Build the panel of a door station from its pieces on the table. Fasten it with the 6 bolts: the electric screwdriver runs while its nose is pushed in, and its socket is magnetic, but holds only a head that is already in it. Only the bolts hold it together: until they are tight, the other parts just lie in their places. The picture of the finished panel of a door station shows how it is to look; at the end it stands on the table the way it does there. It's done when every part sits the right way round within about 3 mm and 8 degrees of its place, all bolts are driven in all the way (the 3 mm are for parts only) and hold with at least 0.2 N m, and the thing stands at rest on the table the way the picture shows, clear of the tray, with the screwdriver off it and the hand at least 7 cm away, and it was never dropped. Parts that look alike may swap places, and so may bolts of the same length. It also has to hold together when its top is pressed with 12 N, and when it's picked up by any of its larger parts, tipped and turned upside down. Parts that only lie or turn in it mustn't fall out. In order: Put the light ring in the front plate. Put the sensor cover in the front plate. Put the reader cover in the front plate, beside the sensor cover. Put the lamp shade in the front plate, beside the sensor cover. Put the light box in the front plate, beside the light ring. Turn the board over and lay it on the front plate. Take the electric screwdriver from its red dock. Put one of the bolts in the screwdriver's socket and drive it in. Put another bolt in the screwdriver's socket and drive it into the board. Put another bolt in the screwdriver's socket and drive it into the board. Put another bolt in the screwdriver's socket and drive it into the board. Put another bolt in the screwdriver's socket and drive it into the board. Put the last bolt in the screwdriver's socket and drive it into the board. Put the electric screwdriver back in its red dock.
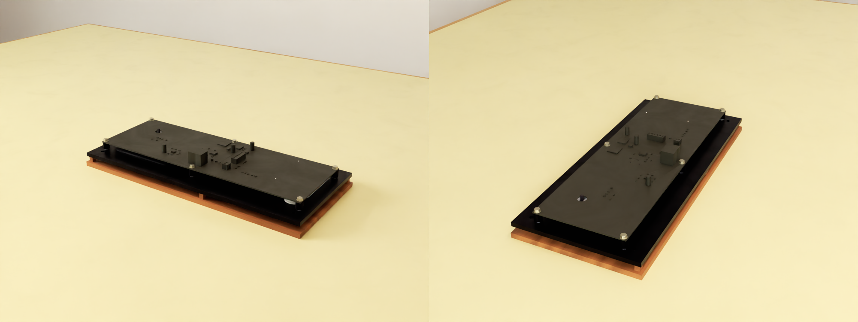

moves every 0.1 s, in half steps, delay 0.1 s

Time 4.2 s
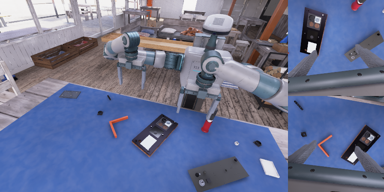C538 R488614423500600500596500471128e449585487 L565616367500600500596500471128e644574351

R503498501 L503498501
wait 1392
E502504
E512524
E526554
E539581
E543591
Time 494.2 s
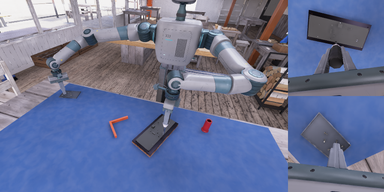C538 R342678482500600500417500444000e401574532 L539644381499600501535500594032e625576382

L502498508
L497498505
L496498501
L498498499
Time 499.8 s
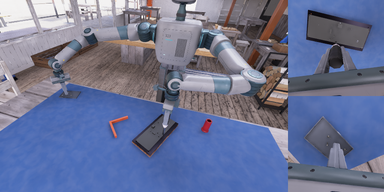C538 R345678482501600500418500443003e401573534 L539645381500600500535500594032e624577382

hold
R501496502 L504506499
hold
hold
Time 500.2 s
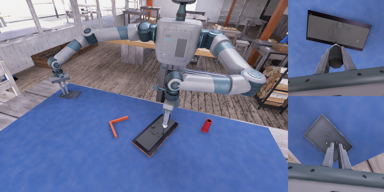C538 R344678482501600500418501443014e401573534 L539646381500600500535500594032e624577382

hold
hold
hold
hold
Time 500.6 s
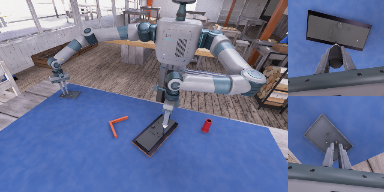C538 R344678482501600500418501443014e401573534 L539646381500600500535500594032e624577382

L504506501
hold
hold
hold
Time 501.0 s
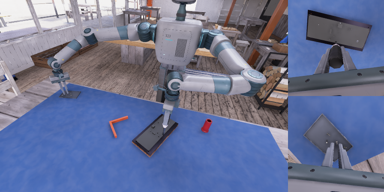C538 R344678482501600500418501443014e401573534 L539646381500600500535500594032e624577382

hold
hold
hold
L504500499498498499500
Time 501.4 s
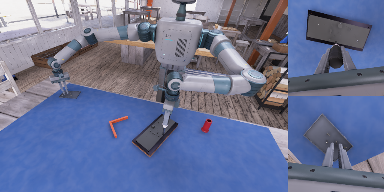C538 R344678482501600500418501443014e401573534 L539646381499600500535500594032e624577382

L504496499498496499500
L504494499498492499500
L504492499498490501500
L504488499
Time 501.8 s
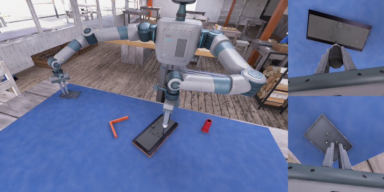C538 R344678482501600500418501443014e401573534 L539645381500600500531500595032e624577382

L502484501
L502482501
L502488501498500499500
hold
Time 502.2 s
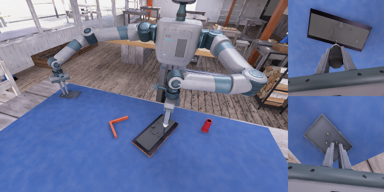C538 R344678482500600500418501443014e401573534 L539643381500600499530501595032e624576382

hold
hold
hold
hold
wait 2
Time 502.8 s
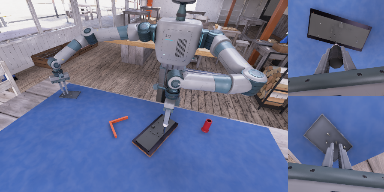C538 R344678482501600500418501443014e401573534 L539643381500600499530501595032e624576382

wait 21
L501484502500502500500
L501464504500506500500
L486444510500508500500
L463436524500508500500
L436440538500506500500
